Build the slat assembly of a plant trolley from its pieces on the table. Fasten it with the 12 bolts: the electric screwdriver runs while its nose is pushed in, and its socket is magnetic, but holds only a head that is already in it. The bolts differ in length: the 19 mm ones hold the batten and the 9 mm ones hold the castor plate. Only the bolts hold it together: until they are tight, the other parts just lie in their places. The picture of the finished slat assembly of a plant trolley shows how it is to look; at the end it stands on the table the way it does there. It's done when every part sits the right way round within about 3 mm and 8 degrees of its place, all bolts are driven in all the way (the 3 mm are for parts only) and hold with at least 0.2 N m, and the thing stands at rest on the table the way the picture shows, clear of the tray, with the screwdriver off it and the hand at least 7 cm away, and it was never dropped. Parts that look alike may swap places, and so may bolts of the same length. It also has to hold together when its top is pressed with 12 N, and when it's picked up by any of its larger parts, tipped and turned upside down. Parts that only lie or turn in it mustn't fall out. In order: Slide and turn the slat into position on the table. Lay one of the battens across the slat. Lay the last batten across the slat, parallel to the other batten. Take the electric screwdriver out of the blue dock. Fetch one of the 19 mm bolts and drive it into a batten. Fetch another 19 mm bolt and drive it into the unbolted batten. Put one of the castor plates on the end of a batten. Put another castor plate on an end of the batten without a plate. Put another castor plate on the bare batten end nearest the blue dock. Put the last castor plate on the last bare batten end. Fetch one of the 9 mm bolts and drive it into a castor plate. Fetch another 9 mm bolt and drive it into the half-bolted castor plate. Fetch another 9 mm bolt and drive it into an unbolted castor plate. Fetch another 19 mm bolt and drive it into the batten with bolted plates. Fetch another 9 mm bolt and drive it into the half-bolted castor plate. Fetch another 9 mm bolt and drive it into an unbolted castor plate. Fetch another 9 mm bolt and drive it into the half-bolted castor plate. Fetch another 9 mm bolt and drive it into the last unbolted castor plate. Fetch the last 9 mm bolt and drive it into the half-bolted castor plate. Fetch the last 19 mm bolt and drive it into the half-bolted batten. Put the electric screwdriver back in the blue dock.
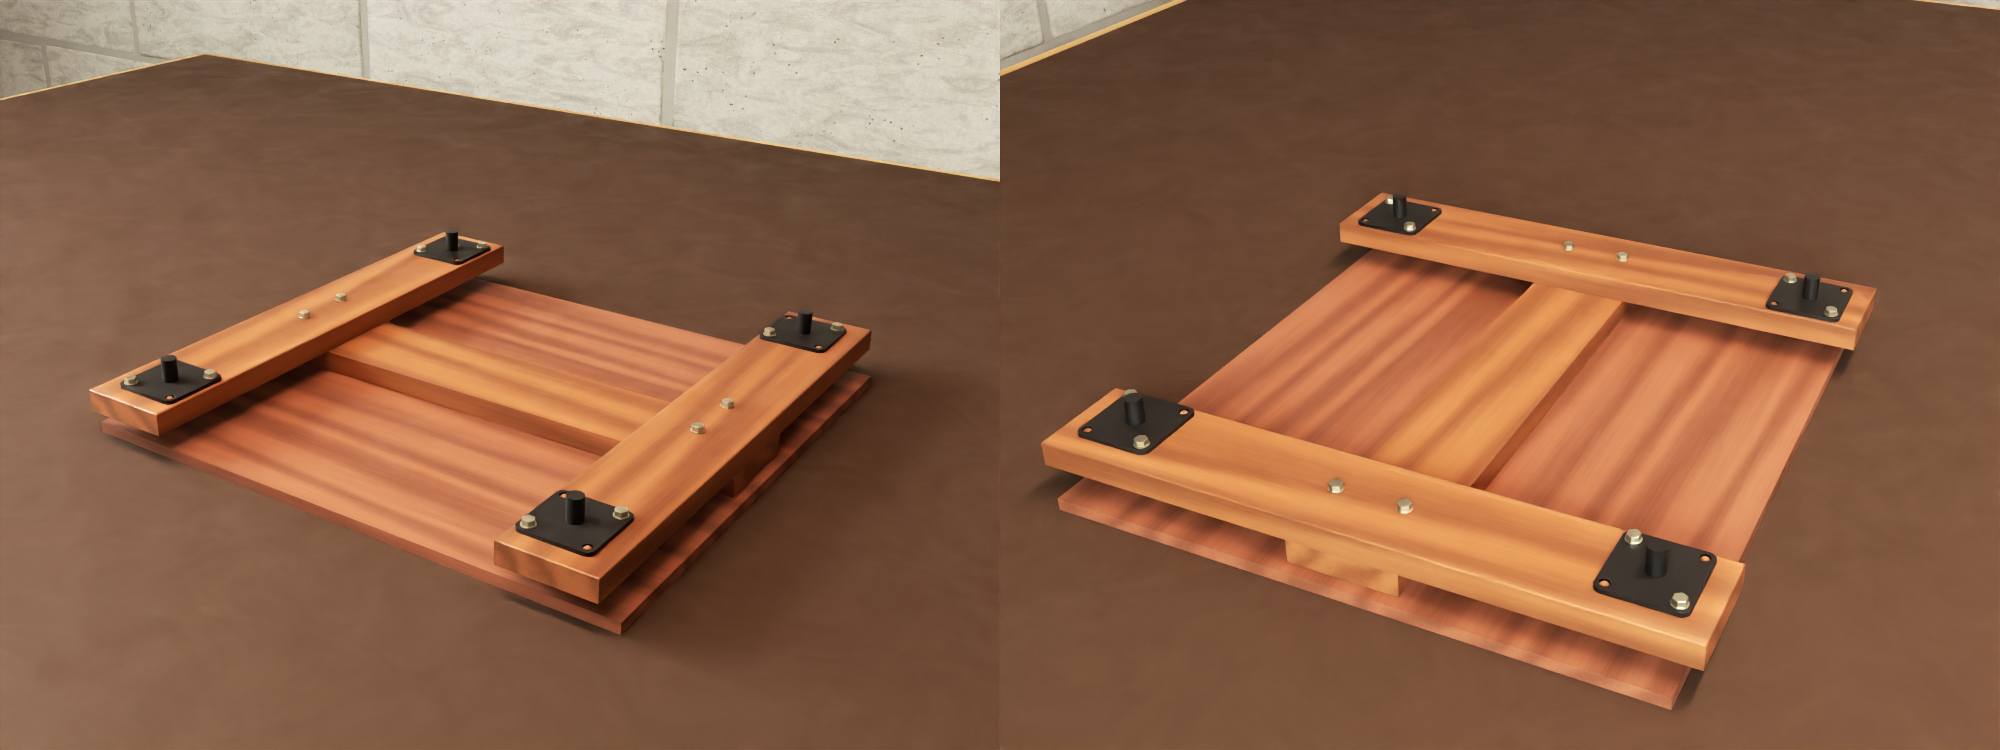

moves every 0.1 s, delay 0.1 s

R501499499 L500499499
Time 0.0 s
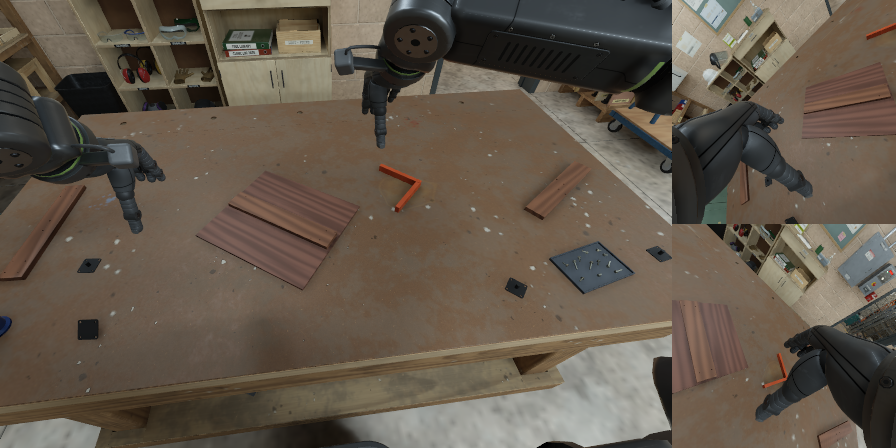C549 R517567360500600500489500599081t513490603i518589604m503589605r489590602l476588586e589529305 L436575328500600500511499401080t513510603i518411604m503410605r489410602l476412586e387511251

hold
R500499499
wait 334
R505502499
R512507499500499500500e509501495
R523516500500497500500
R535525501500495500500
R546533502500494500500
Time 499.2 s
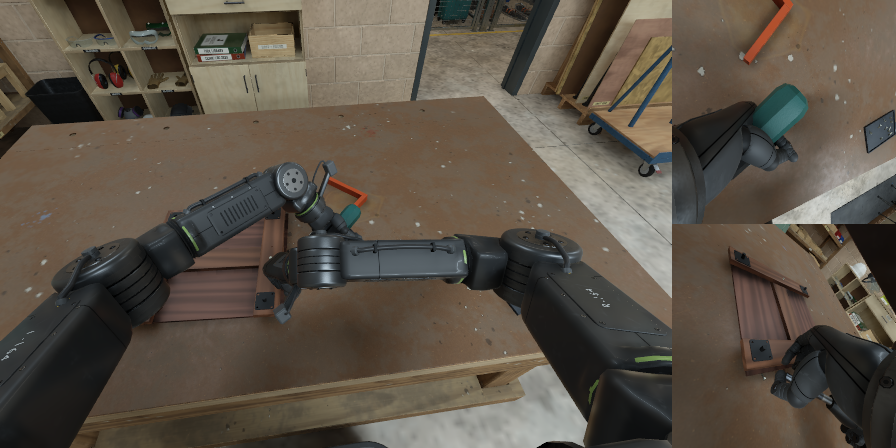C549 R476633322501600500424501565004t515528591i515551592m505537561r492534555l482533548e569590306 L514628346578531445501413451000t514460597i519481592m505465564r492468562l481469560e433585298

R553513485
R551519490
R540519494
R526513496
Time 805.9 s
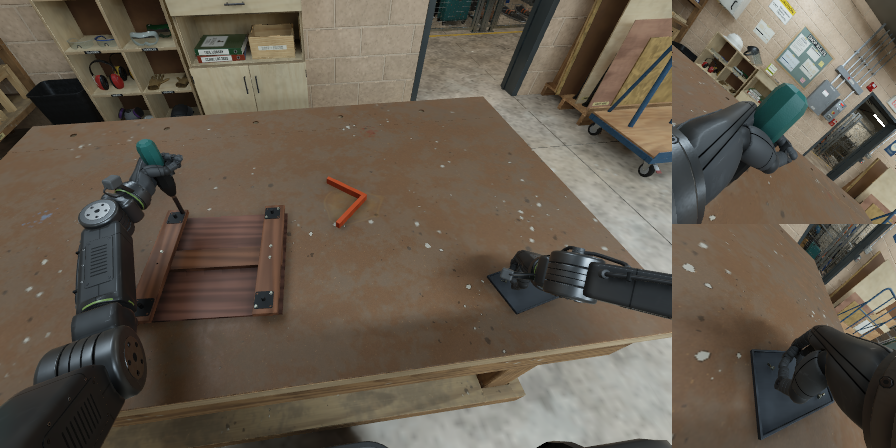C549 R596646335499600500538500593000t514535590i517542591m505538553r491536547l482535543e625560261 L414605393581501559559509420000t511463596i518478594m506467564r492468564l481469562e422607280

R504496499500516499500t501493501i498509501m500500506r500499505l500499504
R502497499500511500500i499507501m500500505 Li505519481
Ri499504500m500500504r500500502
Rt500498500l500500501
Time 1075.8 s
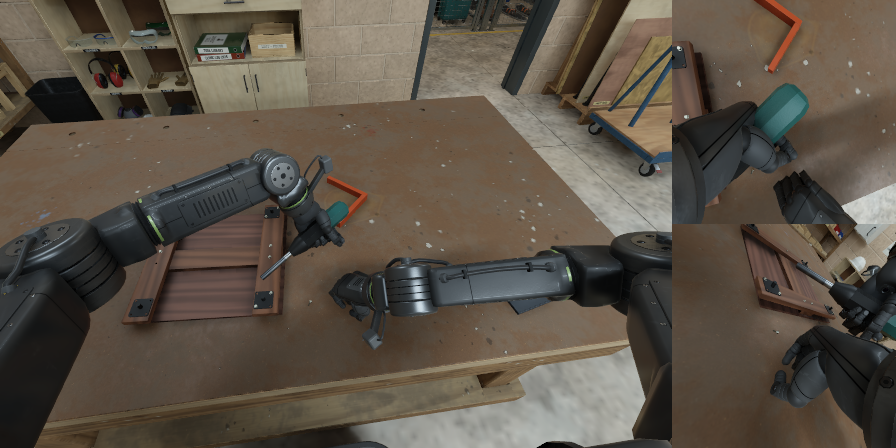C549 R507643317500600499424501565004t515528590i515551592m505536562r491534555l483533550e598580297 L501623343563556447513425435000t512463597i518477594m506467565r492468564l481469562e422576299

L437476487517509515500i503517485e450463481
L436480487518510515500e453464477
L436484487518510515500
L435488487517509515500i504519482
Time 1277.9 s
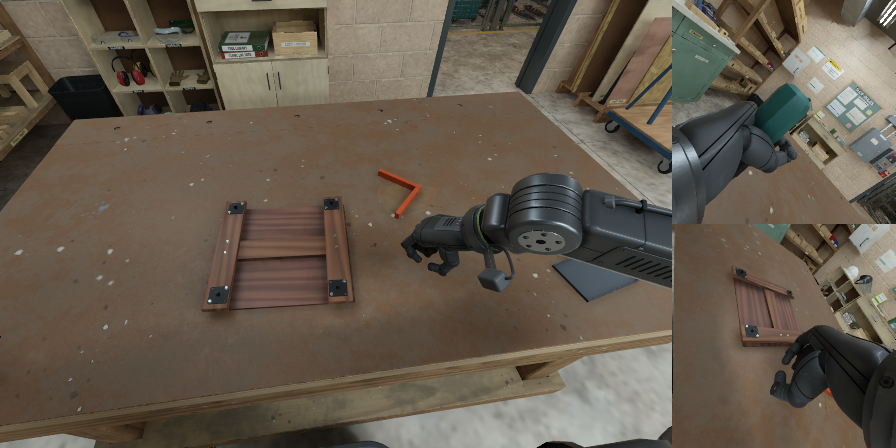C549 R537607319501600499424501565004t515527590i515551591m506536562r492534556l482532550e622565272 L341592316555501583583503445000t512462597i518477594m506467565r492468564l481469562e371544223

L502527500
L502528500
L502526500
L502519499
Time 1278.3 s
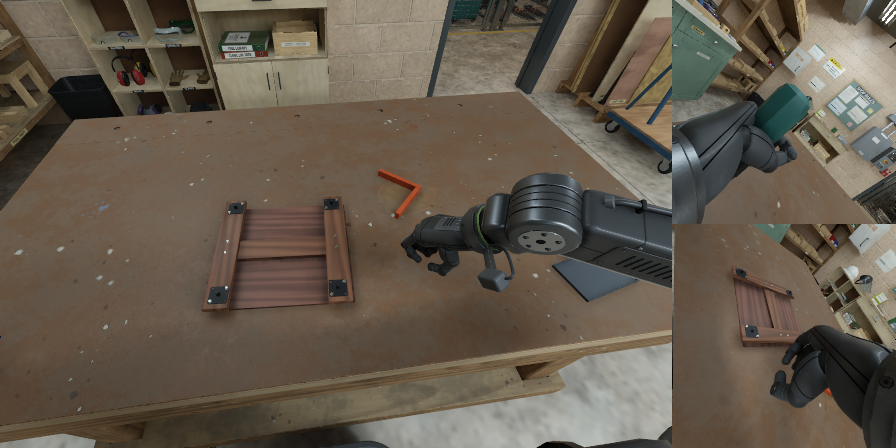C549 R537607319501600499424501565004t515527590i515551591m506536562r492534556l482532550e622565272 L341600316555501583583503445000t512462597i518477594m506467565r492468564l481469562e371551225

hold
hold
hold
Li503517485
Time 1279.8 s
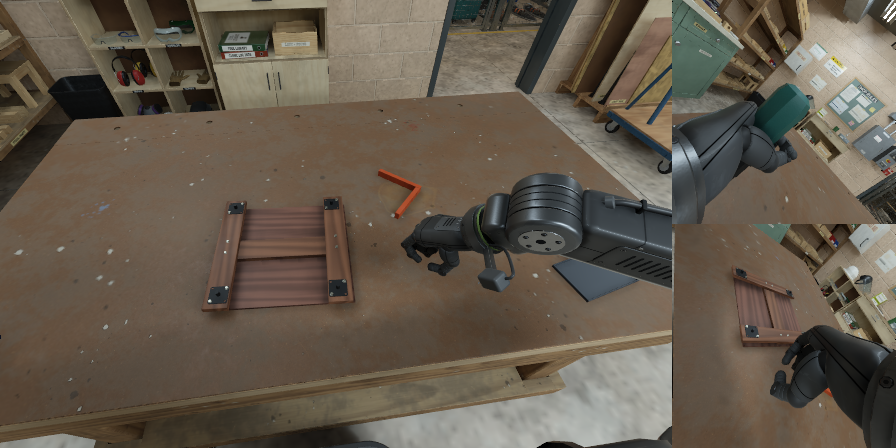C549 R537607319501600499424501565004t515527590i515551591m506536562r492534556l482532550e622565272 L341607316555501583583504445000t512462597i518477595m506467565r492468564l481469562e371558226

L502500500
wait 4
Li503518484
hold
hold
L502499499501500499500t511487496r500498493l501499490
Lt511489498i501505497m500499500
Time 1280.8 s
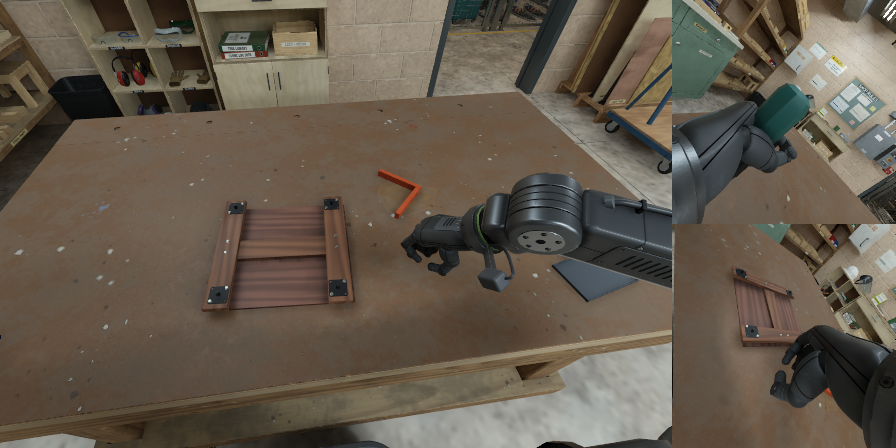C549 R537607320501600499424501565004t515527590i515551591m506536562r492534556l482532550e622565272 L341608316555502583583504445000t511462597i517476596m506467565r492468564l481469562e371558226

Lt508505506i498482509m499494517r500500504l502500496
Lt505531510i497453513m498475535r498489526l501497512
Lt502545507i499441509m498457538r497460539l498474528
Lt502547505i501443505m499450524r497447533l496450524
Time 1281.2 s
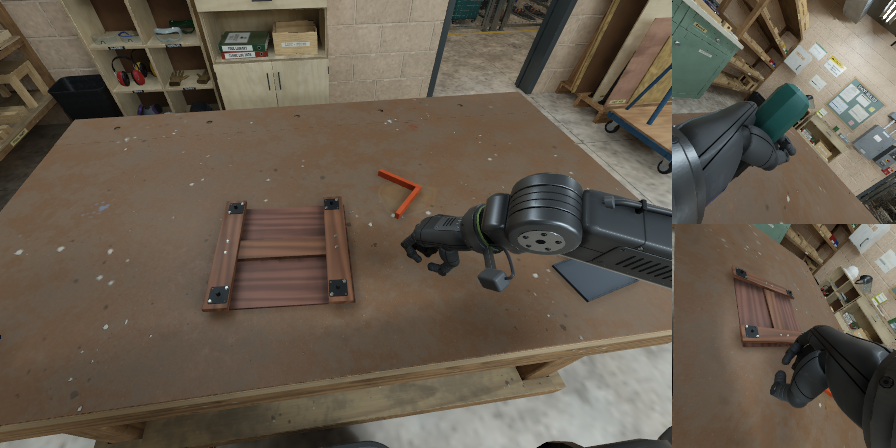C549 R537607320501600499424501565004t515527590i515551591m506536562r492534556l482532550e622565272 L341608316555501583583504445006t510474604i515454606m504456590r491465579l480468569e371559227

Lt500524497i502472496l495446509
Lt500515496i502487497m500482500r501478500l496465496
Lt502510497m500493500r501489498l499488496
Lt501504499m500497500l500498499
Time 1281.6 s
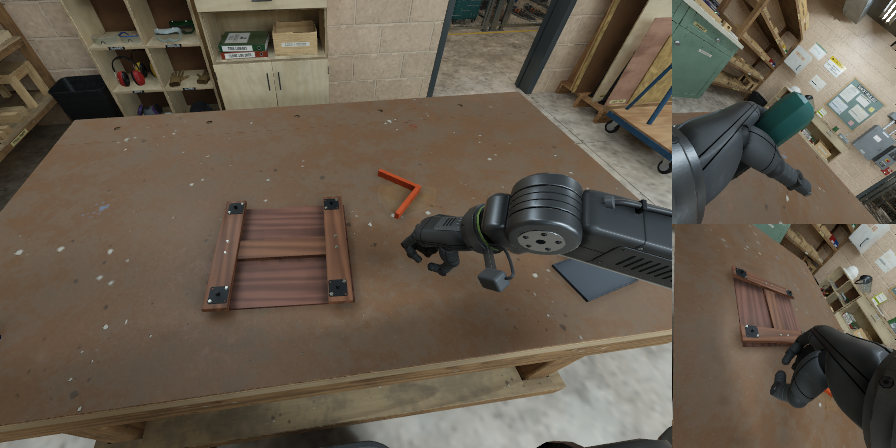C549 R537607320501600499424501565004t515527590i515551591m506536562r492534556l482532550e622565272 L341608316555501583583504445080t512511603i517413605m503412605r489416603l476413586e371559227

L500499497t500499501l500499500
L496500491
L490500482
L482500471
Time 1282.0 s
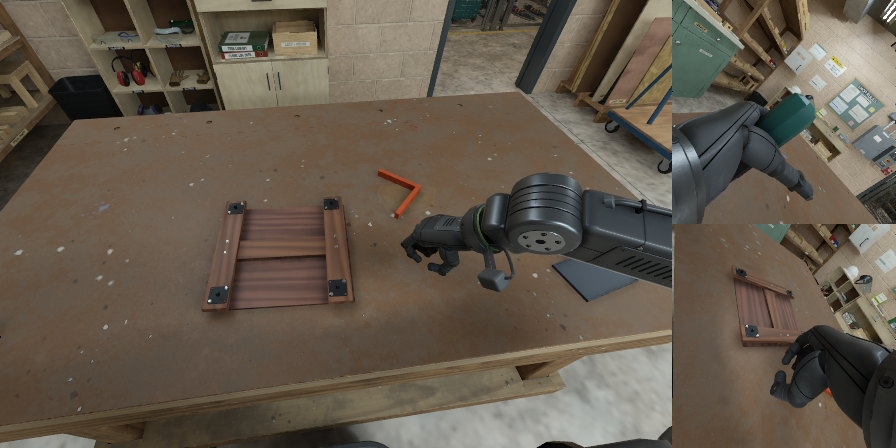C549 R537607320501600499424501565004t515527590i515551591m506536562r492534556l482532550e622565272 L340608315555501583583504445080t513512603i517412605m503410606r489410602l476413586e371558226

L476499462
L472499456499500500500
L471499454
L473499456
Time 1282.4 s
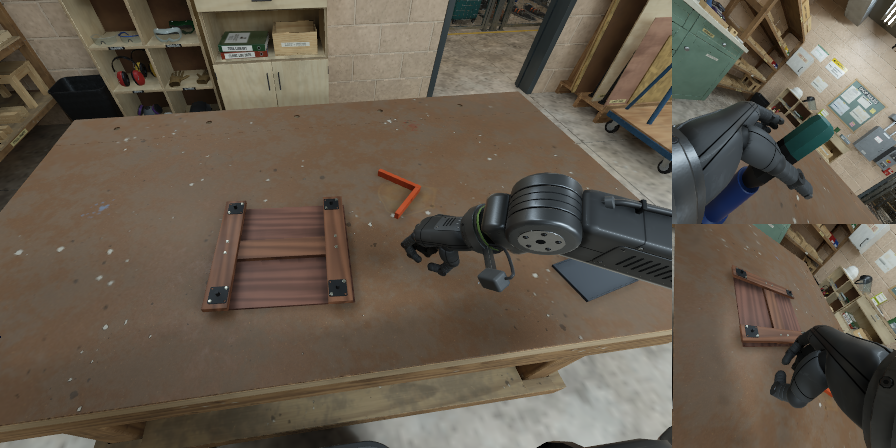C549 R537607320501600499424501565004t515527590i515551591m506536562r492534556l482532550e622565272 L332608304555501583583503445080t513511603i517412605m503410606r490410602l476413587e371557226

L477499462
L484499471
L490499481
L495499489
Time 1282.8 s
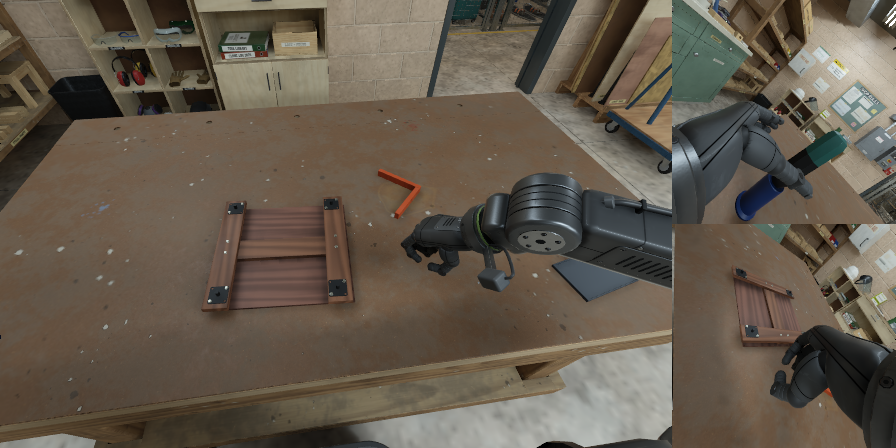C549 R537607320501600499424501565004t515527590i515551591m506536562r492534556l482532550e622565272 L325608292555502583583503445080t513511603i517412605m503410606r490410602l476413587e371559225

hold
hold
hold
hold
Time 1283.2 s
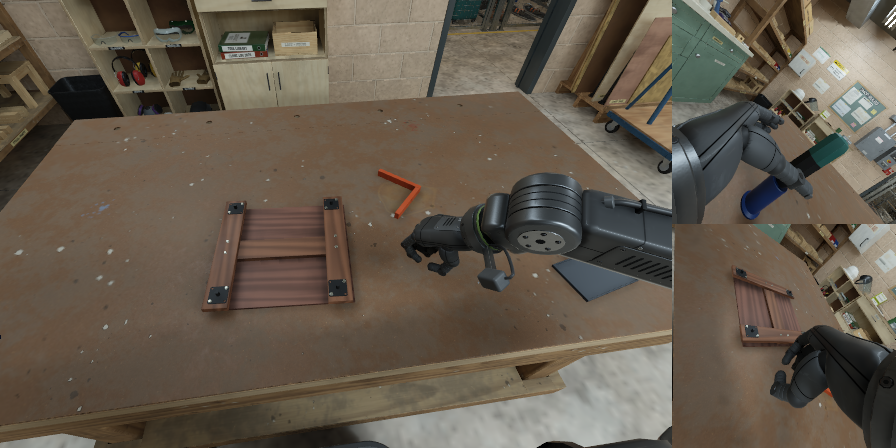C549 R537607320501600499424501565004t515527590i515551591m506536562r492534556l482532550e622565272 L324608291555502583583503445080t513511603i517412605m503410606r490410602l476413587e371560225

L501499499500500501500
hold
hold
hold
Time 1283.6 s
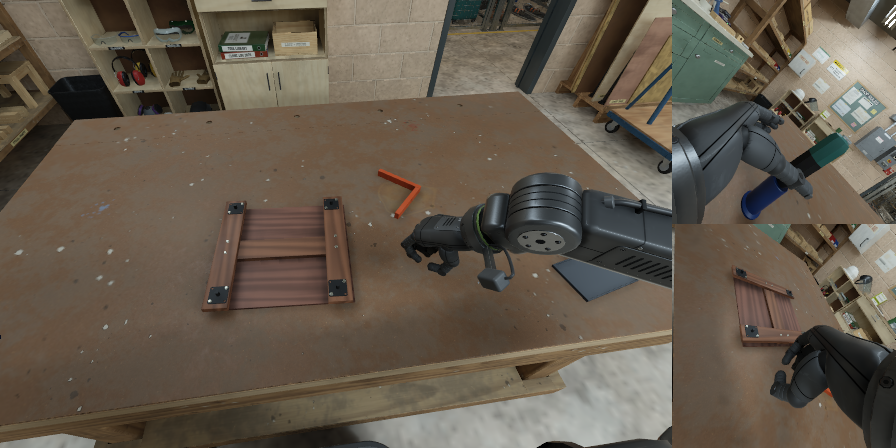C549 R537607320501600499424501565004t515527590i515551591m506536562r492534556l482532550e622565272 L324608291555502583583503445080t513511603i517412605m503410606r490410602l476413587e371560225

hold
hold
hold
hold
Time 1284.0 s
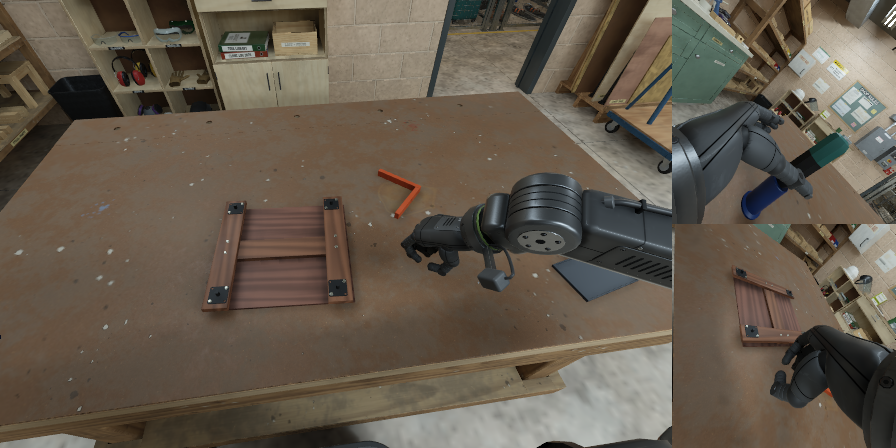C549 R537607320501600499424501565004t515527590i515551591m506536562r492534556l482532550e622565272 L324608291555502583583503445080t513511603i517412605m503410606r490410602l476413587e371560225

done
